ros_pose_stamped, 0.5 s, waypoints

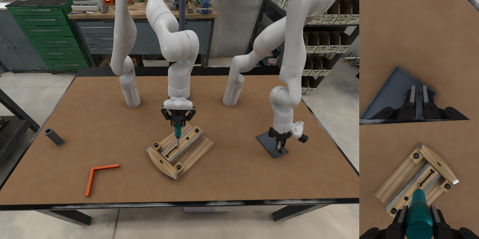R 451 -29 258, 4 -2 -100, -5 -100 2, 34. L 468 487 58, 22 30 -93, 81 -59 0, 8. Camera 879 -33 772, -65 1 -76, 2 100 0
right_pose: {position: {x: 0.4514, y: -0.0291, z: 0.2578}, orientation: {x: 0.999, y: -0.026, z: 0.021, w: 0.010}}
right_gripper: {position: 0.0338}
left_pose: {position: {x: 0.4683, y: 0.4867, z: 0.0581}, orientation: {x: -0.874, y: -0.446, z: -0.171, w: 0.086}}
left_gripper: {position: 0.0078}

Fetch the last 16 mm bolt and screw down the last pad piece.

right_pose: {position: {x: 0.4507, y: -0.0290, z: 0.2459}, orientation: {x: 0.999, y: -0.026, z: 0.021, w: 0.010}}
right_gripper: {position: 0.0000}
left_pose: {position: {x: 0.4679, y: 0.4862, z: 0.0344}, orientation: {x: -0.874, y: -0.446, z: -0.170, w: 0.086}}
left_gripper: {position: 0.0089}
